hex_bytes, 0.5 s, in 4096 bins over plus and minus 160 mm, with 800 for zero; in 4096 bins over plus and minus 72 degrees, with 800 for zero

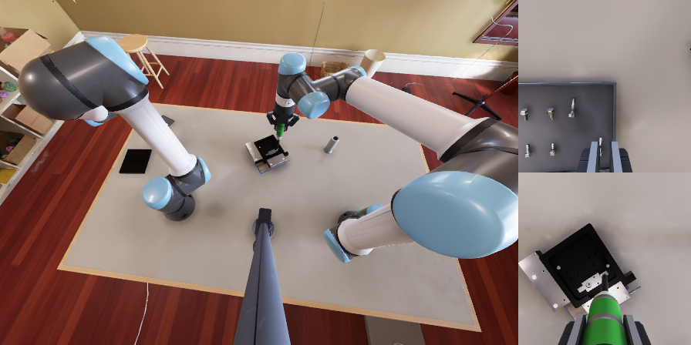R 96 602 502, 0 100 2, 99 0 -12, 31. L -640 787 657, -5 99 -11, -50 -12 -86, 8. Camera 842, 0 91 42, 100 0 0

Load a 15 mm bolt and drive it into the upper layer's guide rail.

800800800800800800FF37ED8038038037FC80AE50
